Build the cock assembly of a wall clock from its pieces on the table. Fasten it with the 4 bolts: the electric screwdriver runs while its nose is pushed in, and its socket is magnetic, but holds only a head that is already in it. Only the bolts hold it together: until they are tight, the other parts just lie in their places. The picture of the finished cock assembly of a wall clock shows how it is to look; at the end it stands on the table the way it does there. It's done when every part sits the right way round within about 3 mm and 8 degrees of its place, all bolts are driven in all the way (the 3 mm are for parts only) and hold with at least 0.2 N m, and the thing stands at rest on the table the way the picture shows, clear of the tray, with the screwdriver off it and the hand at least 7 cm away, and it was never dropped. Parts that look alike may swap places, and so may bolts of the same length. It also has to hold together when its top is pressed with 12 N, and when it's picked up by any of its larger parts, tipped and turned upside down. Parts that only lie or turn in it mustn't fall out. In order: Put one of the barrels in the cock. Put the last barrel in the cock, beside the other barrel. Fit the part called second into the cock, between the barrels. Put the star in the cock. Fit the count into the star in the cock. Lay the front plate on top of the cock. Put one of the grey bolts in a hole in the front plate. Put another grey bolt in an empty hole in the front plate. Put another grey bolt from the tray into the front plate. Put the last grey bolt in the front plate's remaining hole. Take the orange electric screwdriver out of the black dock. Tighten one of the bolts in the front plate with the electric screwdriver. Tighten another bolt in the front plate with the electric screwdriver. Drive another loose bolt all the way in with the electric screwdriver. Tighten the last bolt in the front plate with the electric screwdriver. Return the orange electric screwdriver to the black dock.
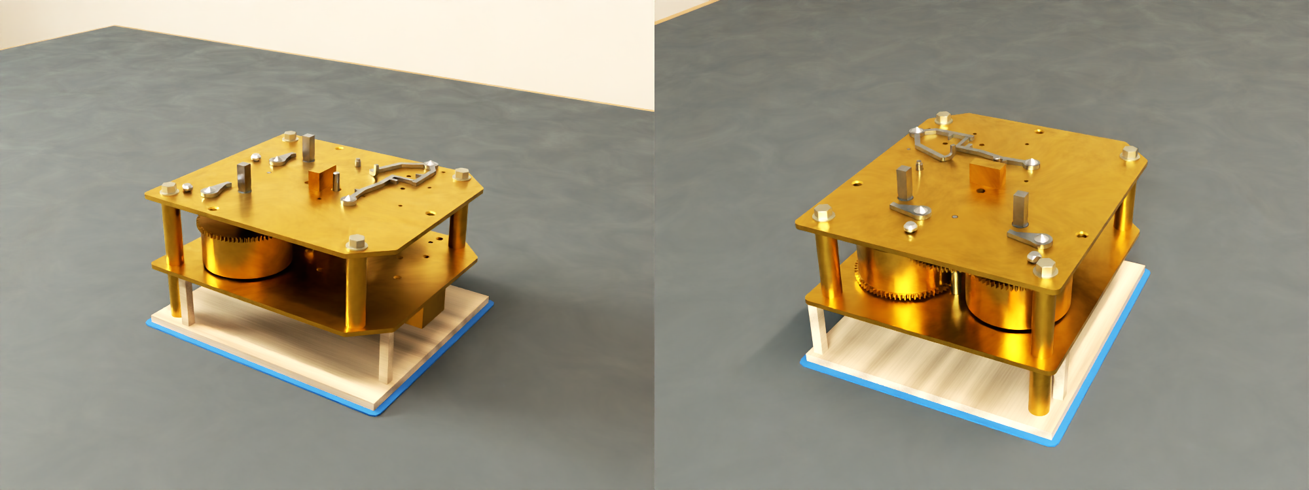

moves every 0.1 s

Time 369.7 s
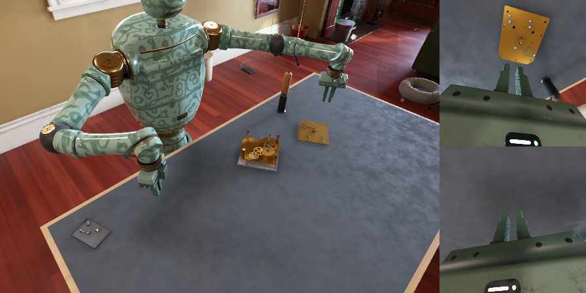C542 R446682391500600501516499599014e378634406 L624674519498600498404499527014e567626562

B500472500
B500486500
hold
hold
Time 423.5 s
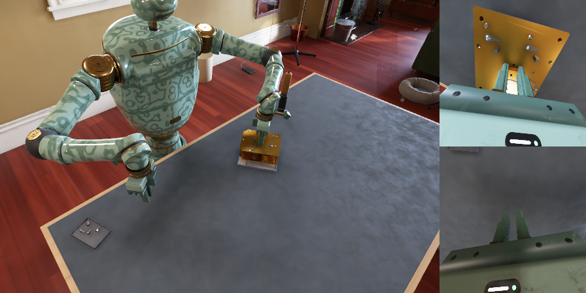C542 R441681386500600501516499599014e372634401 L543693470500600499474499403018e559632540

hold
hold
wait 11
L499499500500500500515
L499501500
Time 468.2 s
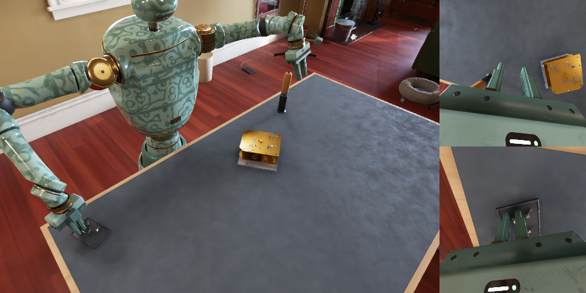C542 R379715377513599494547499588010e337613421 L587642514531594485431512428033e556614586

R502479501501501499500
R510479504502503498500 L500500501
R521483508504506497500
R533486513506510496500
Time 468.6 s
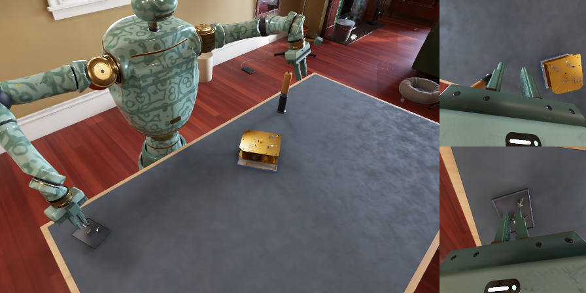C542 R383707379515599496551496586010e336609423 L587642515531594485431512428033e556614586

R543489518508513494500
R547489521509514493500
R547488522509515493500
R550487522510515494500
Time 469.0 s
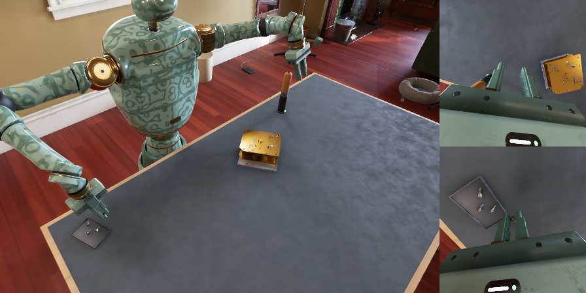C542 R402702387523597504566481573010e338614420 L587642514531594485431512428033e556614586

R551488520511515494500
R550488519511514494500
R550488520511514494500
R550489520511514495500e520521487
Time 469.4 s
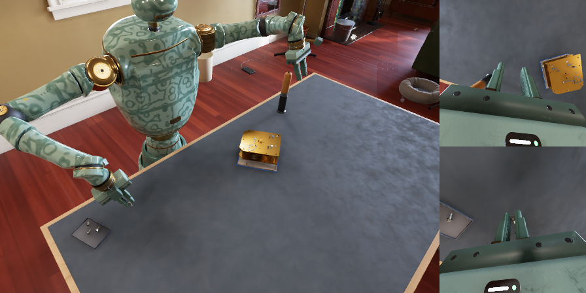C542 R424697396533594513577465553010e344624415 L587642514531594485431512428033e556614586

R549490520511514496500
R549490521512514496500
R549491521513514496500
R550491520513513496500
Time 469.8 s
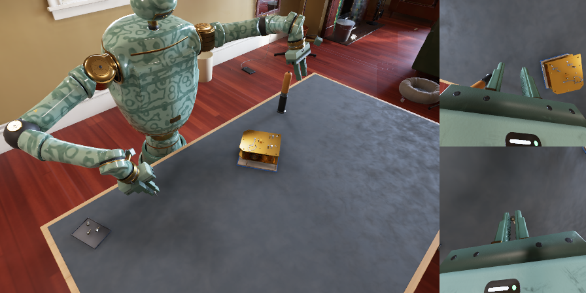C542 R445693404541589521584454529010e355633409 L587642514531594485431512428033e556613587

R549491520512513496500
R549490522513513497500
R548489522513513497500
R548491521514512497500
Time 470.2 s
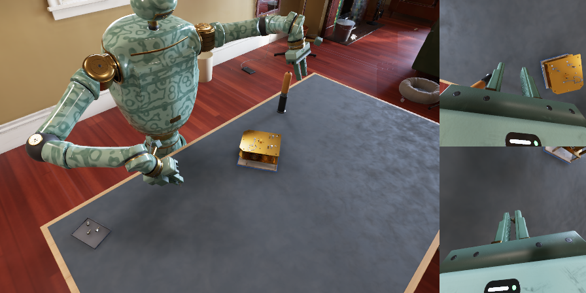C542 R467689413549582529585448504010e369641405 L587642514531594485431512428033e556613587

R548492520514512498500
R547491519514512498500
R547491519515512499500
R548492520515511499500
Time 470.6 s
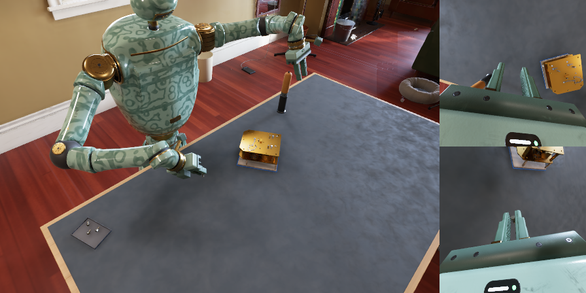C542 R488685422557574536582448477010e385647403 L587642514531594485431512428033e556613587

R549493521515511499500
R550493522515511499500
R550494522515510499500
R550495523516510500500
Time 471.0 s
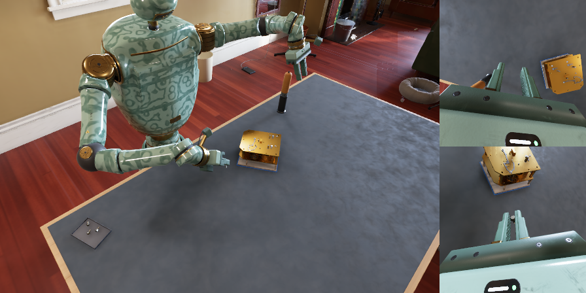C542 R509682431563565543577456454010e403652406 L587642514531594485431512428033e556613587

R550495522516510500500
R548495521516509500500
R546495520516509501500
R546496520517508501500
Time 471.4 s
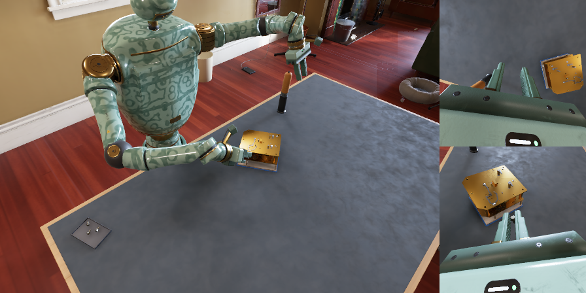C542 R530680440568554550571470436010e422655412 L587642514531594485431512428033e556613587

R548497520517508501500
R549498520517508501500
R547497518515507501500
R539499514513506501500
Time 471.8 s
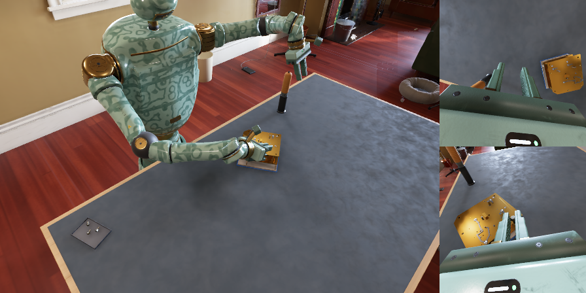C542 R551678448572543555564490424010e440655425 L587642514531594485431512428033e556613587

R529503509510505501500
R517511505506503501500
R508516502
R502517500500501500500
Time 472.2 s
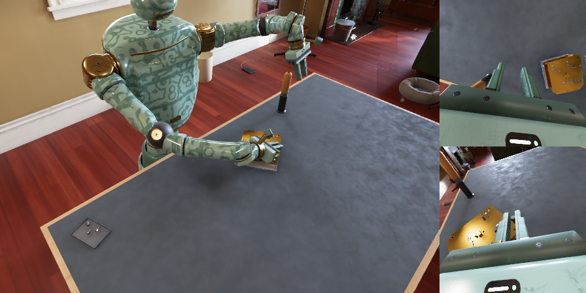C542 R560682451573538556561499421010e450653434 L587642514531594485431512428033e556613587

R500514500
R499508500
hold
hold
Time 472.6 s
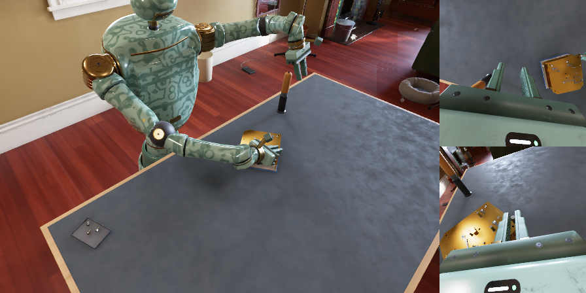C542 R560685451574538556561499421010e451654436 L587642514531594485431512428033e556613587

hold
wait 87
R499501501500500499500
R498503502
R497503503500500499500
